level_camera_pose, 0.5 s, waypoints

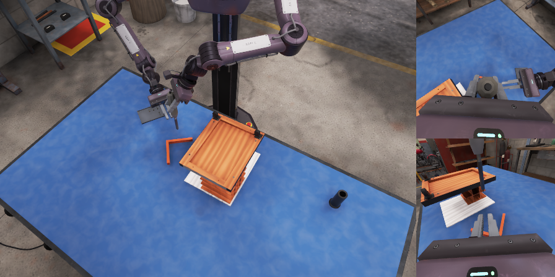R -220 1019 826, 42 40 -82, -89 0 -45, 10. L -184 845 736, -57 81 -17, -28 1 96, 29. Base. Camera 1186, -3 83 56, 100 4 0
R445755457542540418411500455010 L454711434443581483472501596029 B500500500

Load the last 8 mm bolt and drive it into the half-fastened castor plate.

R433762479526583450411501455010 L464706434443581483472501596000
